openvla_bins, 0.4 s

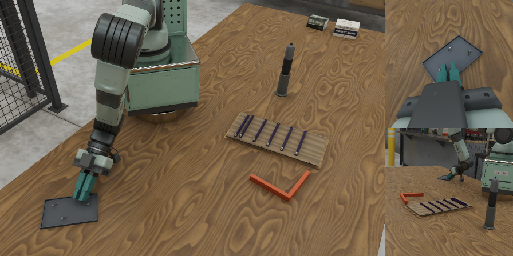R -311 189 991, -31 93 -19, -93 -25 28, 10. Camera 809, 1 -76 -65

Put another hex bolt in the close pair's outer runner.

128 128 128 128 128 128 0
